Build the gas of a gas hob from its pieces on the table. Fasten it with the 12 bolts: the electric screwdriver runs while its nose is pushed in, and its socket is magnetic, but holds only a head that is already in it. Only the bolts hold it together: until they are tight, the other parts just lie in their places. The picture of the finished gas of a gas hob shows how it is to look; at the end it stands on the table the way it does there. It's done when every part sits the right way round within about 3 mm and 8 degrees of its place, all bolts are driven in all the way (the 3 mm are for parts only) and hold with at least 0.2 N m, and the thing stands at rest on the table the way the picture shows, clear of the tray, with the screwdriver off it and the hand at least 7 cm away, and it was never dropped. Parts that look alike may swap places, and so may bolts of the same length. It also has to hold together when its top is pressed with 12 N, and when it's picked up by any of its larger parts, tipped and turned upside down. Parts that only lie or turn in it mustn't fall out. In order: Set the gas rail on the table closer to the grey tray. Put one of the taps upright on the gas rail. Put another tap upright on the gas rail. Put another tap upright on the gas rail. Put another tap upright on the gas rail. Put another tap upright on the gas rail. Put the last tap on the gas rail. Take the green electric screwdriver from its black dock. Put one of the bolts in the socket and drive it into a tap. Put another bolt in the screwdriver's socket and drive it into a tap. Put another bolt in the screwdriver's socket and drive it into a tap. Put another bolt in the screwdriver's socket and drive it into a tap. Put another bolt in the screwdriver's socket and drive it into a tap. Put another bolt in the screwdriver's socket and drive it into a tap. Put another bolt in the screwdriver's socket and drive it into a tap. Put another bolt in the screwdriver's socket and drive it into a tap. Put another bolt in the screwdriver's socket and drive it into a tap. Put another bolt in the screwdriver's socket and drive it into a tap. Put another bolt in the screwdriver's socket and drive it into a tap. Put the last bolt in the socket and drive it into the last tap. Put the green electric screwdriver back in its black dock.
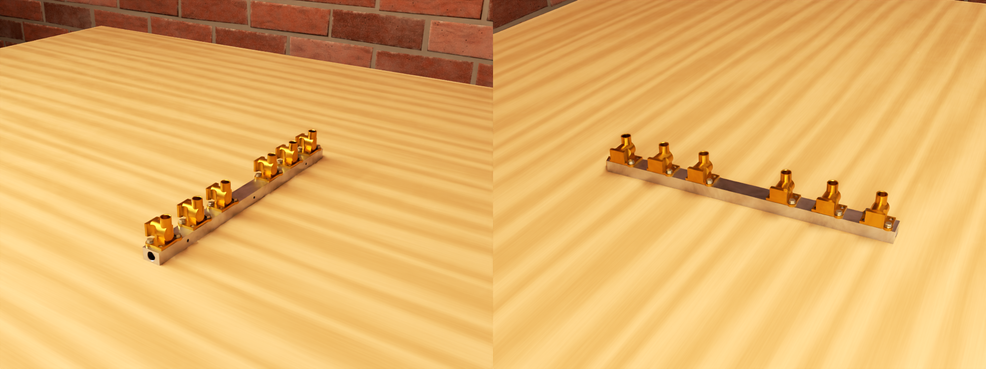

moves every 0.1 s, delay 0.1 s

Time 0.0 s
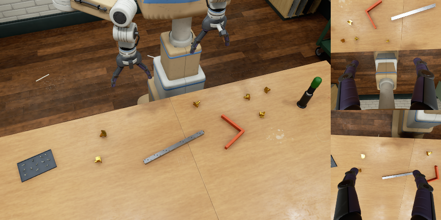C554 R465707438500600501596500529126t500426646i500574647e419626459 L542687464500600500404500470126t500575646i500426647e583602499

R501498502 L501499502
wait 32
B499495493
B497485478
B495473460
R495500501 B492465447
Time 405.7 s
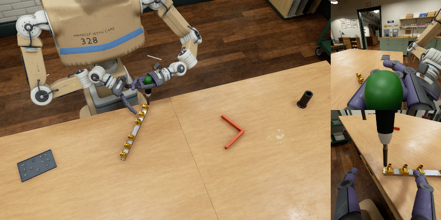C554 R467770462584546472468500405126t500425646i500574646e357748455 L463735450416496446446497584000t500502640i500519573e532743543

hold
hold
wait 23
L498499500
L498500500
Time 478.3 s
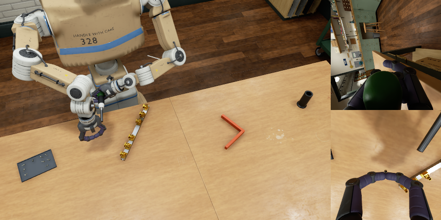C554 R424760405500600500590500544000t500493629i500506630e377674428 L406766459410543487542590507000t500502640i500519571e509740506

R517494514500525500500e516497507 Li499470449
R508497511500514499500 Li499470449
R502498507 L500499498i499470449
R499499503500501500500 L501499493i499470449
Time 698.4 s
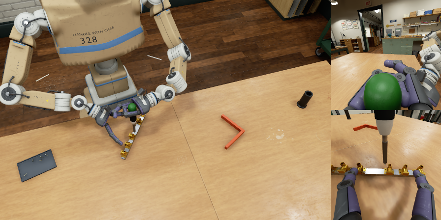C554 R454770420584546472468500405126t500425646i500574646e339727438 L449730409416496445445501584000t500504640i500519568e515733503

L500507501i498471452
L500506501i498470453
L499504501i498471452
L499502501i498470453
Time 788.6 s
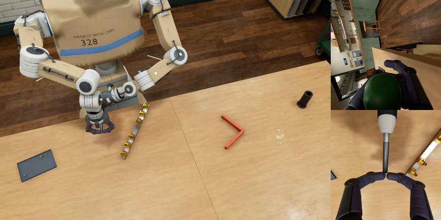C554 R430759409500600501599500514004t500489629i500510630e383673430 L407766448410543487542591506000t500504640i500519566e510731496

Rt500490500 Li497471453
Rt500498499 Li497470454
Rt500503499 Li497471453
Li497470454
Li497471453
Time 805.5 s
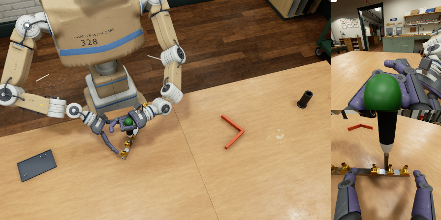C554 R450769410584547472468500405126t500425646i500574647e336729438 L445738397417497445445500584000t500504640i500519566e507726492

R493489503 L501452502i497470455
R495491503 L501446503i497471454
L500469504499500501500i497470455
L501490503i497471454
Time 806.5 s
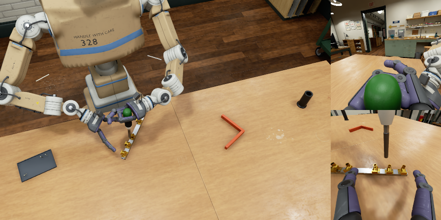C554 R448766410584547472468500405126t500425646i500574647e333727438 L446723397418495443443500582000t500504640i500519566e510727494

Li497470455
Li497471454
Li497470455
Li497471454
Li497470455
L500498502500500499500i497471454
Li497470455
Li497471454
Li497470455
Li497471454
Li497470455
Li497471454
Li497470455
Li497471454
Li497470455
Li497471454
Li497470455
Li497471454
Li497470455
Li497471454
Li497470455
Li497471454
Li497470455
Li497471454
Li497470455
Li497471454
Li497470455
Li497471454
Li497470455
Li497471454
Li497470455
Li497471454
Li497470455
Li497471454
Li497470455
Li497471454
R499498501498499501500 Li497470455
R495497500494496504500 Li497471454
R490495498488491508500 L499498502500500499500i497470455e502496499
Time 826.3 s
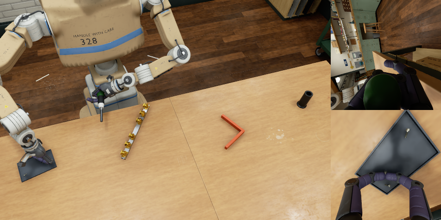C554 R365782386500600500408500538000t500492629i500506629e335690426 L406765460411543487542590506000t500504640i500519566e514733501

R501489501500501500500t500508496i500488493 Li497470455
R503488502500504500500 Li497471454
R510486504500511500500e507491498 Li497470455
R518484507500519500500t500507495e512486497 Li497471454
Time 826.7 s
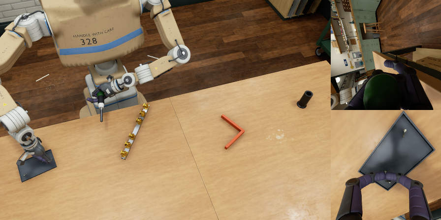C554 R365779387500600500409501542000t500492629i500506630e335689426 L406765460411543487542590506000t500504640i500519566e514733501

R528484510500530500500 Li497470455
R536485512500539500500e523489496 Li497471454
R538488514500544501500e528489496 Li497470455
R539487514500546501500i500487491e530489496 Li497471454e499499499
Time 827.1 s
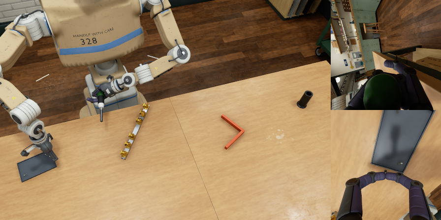C554 R377774390500600499436501577000t500492629i500506630e340684425 L406766460411543487542590506000t500504640i500519566e514733501

R540487515500547500500e530492497 Li497470455
R540488515500546499500e532492499 Li497471454
R539490514501545500500e533495500 Li497470455e500501499
R540488513500545500500e535493502 Li497471454
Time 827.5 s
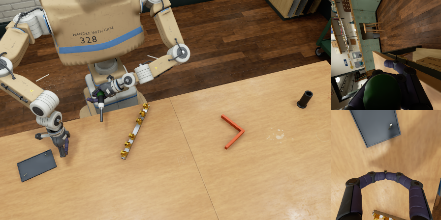C554 R394769396499600500497500600000t500492629i500506630e352680424 L406765460411543487542590506000t500504640i500519566e514732502

R540489514500546500500e535493504 Li497470455
R539485513500546499500e534490505 Li497471454
R539487513500546499500 Li497470455e500495499
R539489514500546500500e538495509 Li497471454
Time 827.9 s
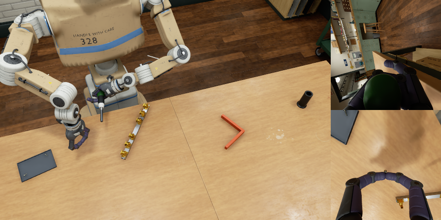C554 R410764400499600500558500581000t500493629i500506630e365676425 L406765460411543487542590506000t500504640i500519566e514733502

R538491514501545500500e539493512 Li497470455
R538486512500543500500 Li497471454
R529490514500535500500e528498511 Li497470455
R520493514500525500500 Li497471454
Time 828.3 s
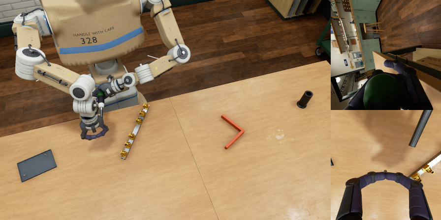C554 R426760405499600501594501533000t500493629i500505630e380674429 L406765460411543487542590506000t500504640i500519566e514732502

R510494511500515499500i500488492e509496505 Li497470455
R503497508500507499500t500504497i500492494 L500498499i497471454
Rt500502499i500496497 L500499495i497470455
Rt500501499 L501499490i497471454
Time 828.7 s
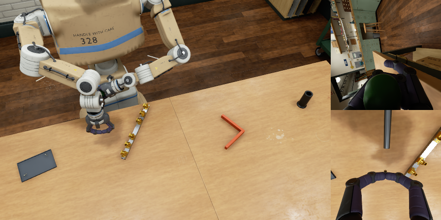C554 R431759409500600501599500514000t500493629i500505630e384672431 L406765460411543487542590506000t500504640i500519566e514733501

L502498484i497470455
Rt500502499 L503498481i497471454
Rt500503499i500494497 L503498484i497470455
Rt500504498i500493496 L502497490i497471454
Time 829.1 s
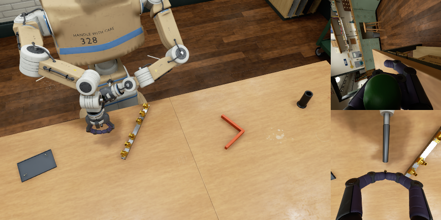C554 R430759409500600501599500514000t500492629i500505630e384672430 L407765453410543487542590506000t500504640i500519566e512731499

L500498496i497470455
Rt500505497i500492494 L500498499i497471454
Rt500506497i500491494 Li497470455
Ri500490494 Li497471454
Rt500506496i500489493 Li497470455
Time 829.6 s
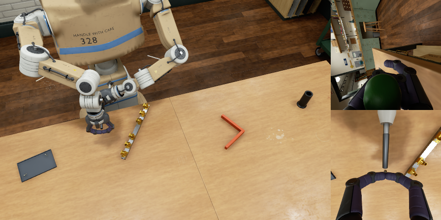C554 R430759409500600501599500514000t500493629i500505630e384672430 L407765451411543487542590506000t500504640i500519566e511729497

Rt500507496i500488492 Li497471454
Rt500507495 Li497470455
Rt500508495i500487491 Li497471454
Rt500507496i500488492 Li497470455
Rt500504497i500492494 Li497471454
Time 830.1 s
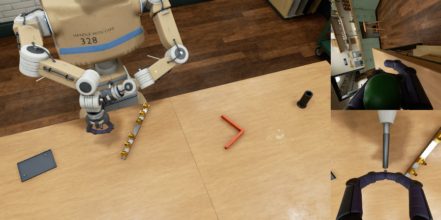C554 R430759409500600501599500514000t500493629i500505630e384672430 L407765451411543487542590506000t500504640i500519566e511729497

Rt500502499i500495497 Li497470455
Li497471454
Li497470455
Li497471454
Li497470455
Li497471454
Li497470455
Li497471454
Li497470455
Li497471454
Ri500494496 Li497470455
Rt500503498 Li497471454
Rt500504498i500493495 L500499501i497470455
Ri500492494 L500500500i497471454
Rt500505497i500491494 L500500498i497470455
Ri500490493 L501500497i497471454
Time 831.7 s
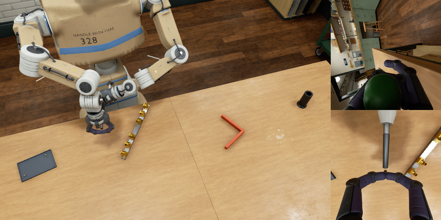C554 R430759409500600501599500514000t500493629i500505630e384672430 L407766451411543487542590506000t500504640i500519566e511730497

Rt500506497 L501499496i497470455
Rt500506496i500489492 L501498495i497471454
Ri500488492 L500498495i497470455
Rt500505497i500490493 L501498495i497471454
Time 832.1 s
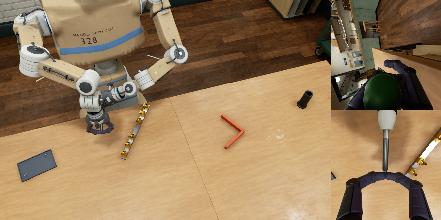C554 R430759409500600501599500514000t500493629i500505630e384672430 L407766449410543487542590506000t500504640i500519566e510729496

Rt500502499i500494496 L501498495i497470455
Ri500495496 L501498494i497470455
L501498496i497470455
Ri500494495 Li497470455
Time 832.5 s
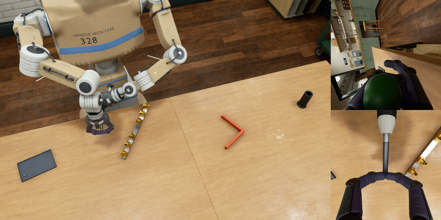C554 R430759408500600501599500514000t500492630i500505630e384672430 L407766447411543486542590506000t500504640i500518566e509729496

R500498504500500501500t500503498i500493495 Li497471454
Rt500504498i500492495 Li497471455
Ri500492494 L501498500i497471455
Rt500505497i500491493 L501498502i497470455
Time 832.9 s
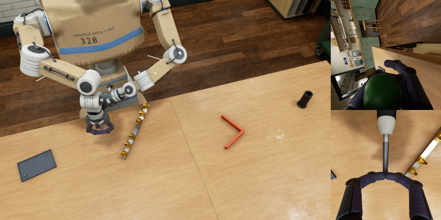C554 R430759408499600501599501514000t500492630i500505630e384672431 L407766446411543486542590506000t500504640i500518565e509729496

Ri500490493 L501498503i497471455
Rt500506496i500489492 L500498503i497471455
Li497470456
R499499502t500507496i500488491 L500498502i497471455
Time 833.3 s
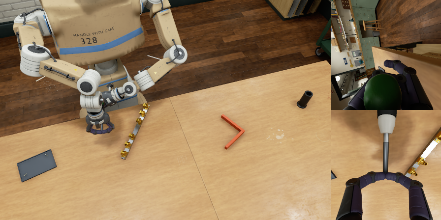C554 R430759409499600501599501514000t500492630i500505630e384672431 L407766447411543486542590506000t500504640i500518565e510729496

Ri500487491 Li497471456
Rt500508495i500486490 Li497471455
Li497471455
Rt500509495i500485489 Li497471455
Rt500509494i500484488 Li497471455
Li497471455
Rt500510494i500483487 Li497471455
Rt500510493 Li497471456
Li497471456
Li497471456
Li497471456
Li497471456
Li497471456
Li497471456
Li497471456
Li497471456
Li497471456
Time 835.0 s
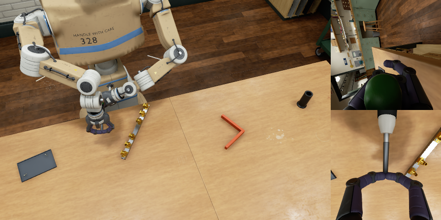C554 R430759409499600501599501514000t500493630i500505630e384672431 L407766448411543487542590506000t500503640i500518564e510729496

Li497471457
Li497471457
Li497471457
Li497471457
Li497471457
Li497471457
Li497471457
Li497471457
Li497471457
Li497471457
Rt500510494 Li497471457
Li497471457
Ri500483486 Li497471457
Li497471457
Li497471457
Li497471457
Li497471458
Rt500508495i500485489 Li497471458
Rt500503498i500493496 Li497471458
Rt500499500i500501500 Li497471458
Rt500497500i500503500 Li497471458
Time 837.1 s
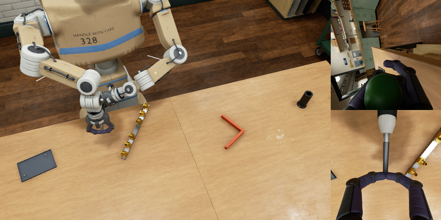C554 R430759409499600501599501514000t500493630i500505630e384672431 L407766448411543487542590506000t500502639i500518563e510729496

Rt500495500i500505500 Li497471458
Rt500486501i500513500 Li497471458
Rt500485501 Li497471458
Rt500491500 Li497471458
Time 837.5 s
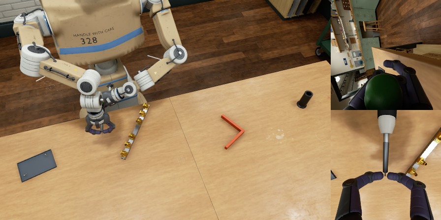C554 R430759409499600501599501514012t500484630i500513630e384672431 L407766448411543487542590506000t500502639i500518563e510729496

Rt500499499 Li497471458
Rt500503499 Li497471458
Li497471458
Li497471458
Li497471458
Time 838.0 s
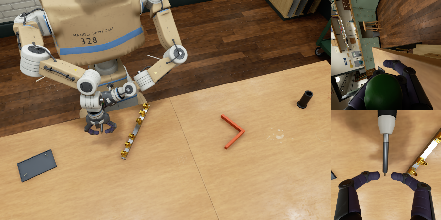C554 R430759409499600501599501514022t500480630i500519630e384672431 L407766448411543487542590506000t500502639i500518563e509729496

R500499499500502498500 L501496505501499500500i497471458
R502499495500506495500 L503492510503497501500i497471458
R503500493500514490500 L507482515507492504500i497471458
R505502494501523484500t500496500i500504500 L512472518512487507500i497471458
R506503497503531477500t500486503i500516504 L518463515517483510500i497471458e527509523
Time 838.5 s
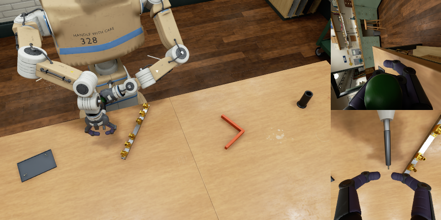C554 R431759407506600501600494504022t500480630i500519630e380673429 L409763451410541484539591513000t500502639i500518563e513731499

R506504500505536473500t500482510i500526516e438528485 L522458509520480512500i497471458
R507503501508538471500t500470515i500531515 L524456499522479515500i497471458e522502519
R508502501511538471500t500467513i500539511e444536497 L524456490522479517500i497471458
R508506502515536472500t500469508 L524462482521481517500i497471458e512502507
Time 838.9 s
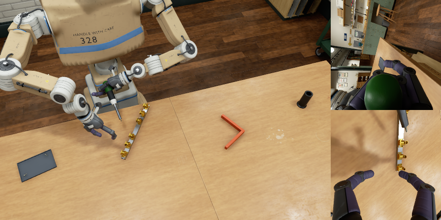C554 R435760405539592495583463458065t500461639i500543644e357684423 L418746453411532469516588546000t500502639i500518563e523732509

R510504502517535471500i500520500 L523461473520482518500i497471458
R509504502520535472500t500487499i500509499 L522467466519484518500i497471458
R508507502522534473500 L518476462517485517500i497471458
R510506502525533473500t500496499 L517477457516486517500i497471458
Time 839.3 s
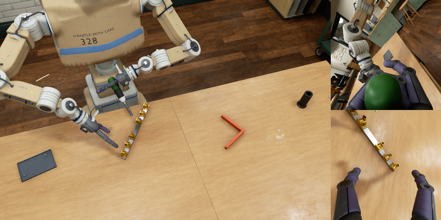C554 R440763405567573487533455417126t500430647i500572647e340699426 L427732443414522455481569570000t500502639i500518563e526733511

R511507502526531474500 L516482455515487517500i497471458
R510508503524526477500 L515487454514488517500i497471458
R508510503520521481500 L514490452513489517500i497471458e484498484
R505510502513513488500 L512493451512490517500i497471458
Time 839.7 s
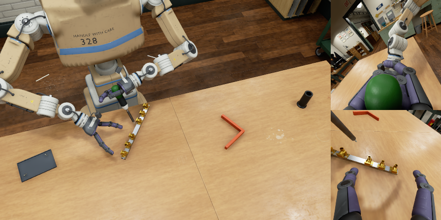C554 R444766405581553476481485403126t500425646i500574646e333715432 L434725423419513443453544577000t500502639i500518563e522733506

R503509502506507493500 L512496450512491516500i497471458
R502505502 L511499451511491516500i497471458
L511501453510491515500i497471458
R500499501500500500500 L509506460509493513500i497471458
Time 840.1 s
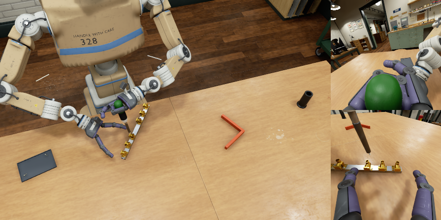C554 R445769405584546472468500405126t500426646i500574646e333722435 L438724402424504435437517575000t500502639i500518563e513731499

L507509471507495510500i497471458
L505510484504496506500i497471458
R501498502 L502508494i497471458
L501505500i497471458
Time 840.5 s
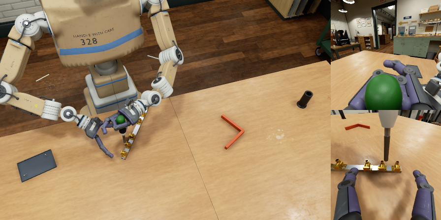C554 R445770405584546472468500405126t500426646i500574646e333722435 L441728389429499430430499571000t500502639i500518563e505729493

Li497471458
L500499502501500499500i497471458
Li497471458
Li497471458
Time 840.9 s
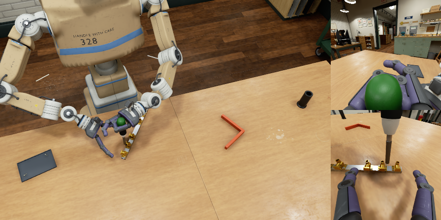C554 R445769405584546472468500405126t500426646i500574646e333722435 L442729388429499429429498571000t500502639i500518563e504729493

Li497471458
Li497471458
Li497471458
Li497471458
Li497471458
Li497471458
Li497471458
Li497471458
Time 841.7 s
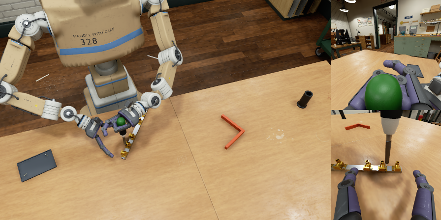C554 R445769405584546472468500405126t500426646i500574646e333722435 L441729388429499429429498571000t500502639i500518563e504729493

Li497471458
Li497471458
Li497471458
Li497471458
Li497471458
Li497471458
Li497471458
Li497471458
Li497471458
Li497471458
Li497471458
Li497471458
Li497471458
Li497471458
Li497471458
Li497471458
Li497471458
Li497471458
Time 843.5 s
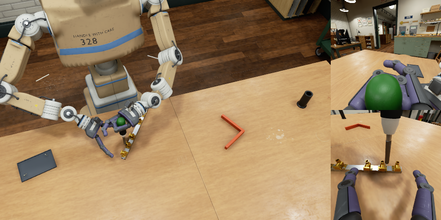C554 R445769405584546472468500405126t500426646i500574646e333722435 L441729388429499429429498571000t500502639i500518563e504729493

Li497471458
Li497471458
Li497471458
L501499502i497471458
L502502502501500500500i497471458
L502505502i497471458
L501507502i497471458
L500507502i497471458
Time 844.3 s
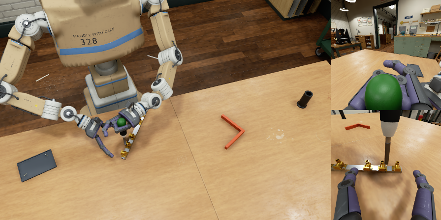C554 R445769405584546472468500405126t500426646i500574646e333722435 L442731388429500429429498571000t500502639i500518563e504729493

L500507502i497471458
L500505503i497471458
L500502503i497471458
Li497471458
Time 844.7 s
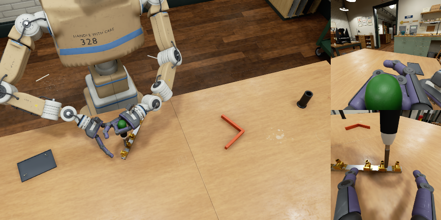C554 R445769405584546472468500405126t500426646i500574646e333722435 L442734388429499429430498571000t500502639i500518563e503730494

L501498502i497471458
Li497471458
Li497471458
L500498502i497471458
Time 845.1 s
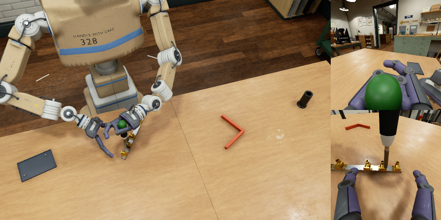C554 R445769405584546472468500405126t500426646i500574646e333722435 L442735389429500429430498571000t500502639i500518563e503730494

Li497471458
Li497471458
Li497471458
Li497471458
Li497471458
Li497471458
Li497471458
Li497471458
Li497471458
Li497471458
Li497471458
Li497471458
Li497471458
Li497471458
Li497471458
Li497471458
Li497471458
Li497471458
Li497471458
Li497471458
Li497471458
Li497471458
Li497471458
Li497471458
L500499502i497471458
L500500502i497471458
L500501502i497471458
L500502502i497471458
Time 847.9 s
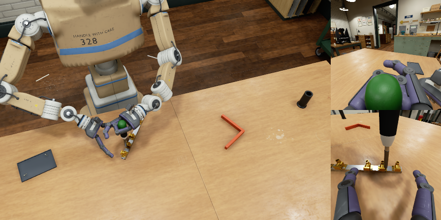C554 R445769405584546472468500405126t500426646i500574646e333722435 L442735389429500430430498571000t500502639i500518563e503730494

L500503502i497471458
Li497471458
Li497471458
L501501502i497471458
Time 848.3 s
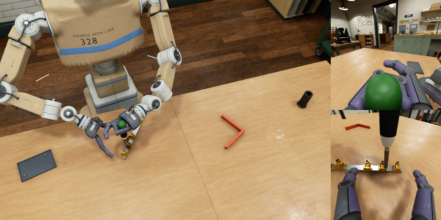C554 R445769405584546472468500405126t500426646i500574646e333722435 L442735389429501430430498571000t500502639i500518563e503730494

Li497471458
Li497471458
Li497471458
Li497471458
Li497471458
Li497471458
Li497471458
Li497471458
Li497471458
Li497471458
Li497471458
Li497471458
Li497471458
Li497471458
Li497471458
Li497471458
Li497471458
Li497471458
Li497471458
Li497471458
Li497471458
Li497471458
L501500502i497471458
L501496502i497471458
L501495503i497471458
Li497471458
